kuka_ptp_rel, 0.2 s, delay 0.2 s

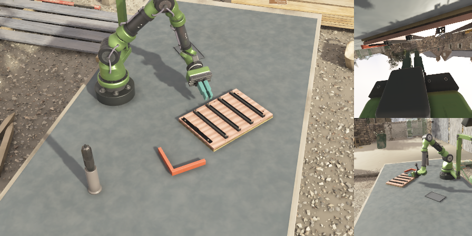R joints -15 40 18 126 -125 93 -45, 406 6 72, 58 -73 -35, 78 62 0, 10. Camera 716 -1380 1203, -23 71 -66, 96 29 -2

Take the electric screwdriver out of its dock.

PTP_REL {A1 7.05, A2 -10.90, A3 3.08, A4 0.02, A5 14.12, A6 -6.74, A7 -9.32}
GRIP(51.6)
